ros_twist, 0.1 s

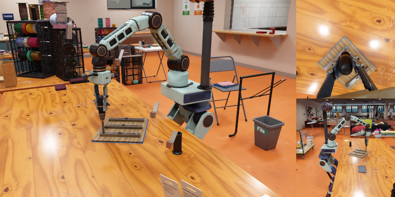R 579 170 176, 1 0 -100, 50 -87 1, 35. Base. Camera 881 1400 620, -39 -86 -31, -91 42 -2

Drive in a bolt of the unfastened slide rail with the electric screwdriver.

twist: {linear: {x: 0.000, y: 0.000, z: 0.000}, angular: {x: 0.00, y: 0.00, z: 0.00}}
gripper: {position: 0.025}
cmd_vel: {linear: {x: 0.000, y: 0.000}, angular: {z: 0.00}}
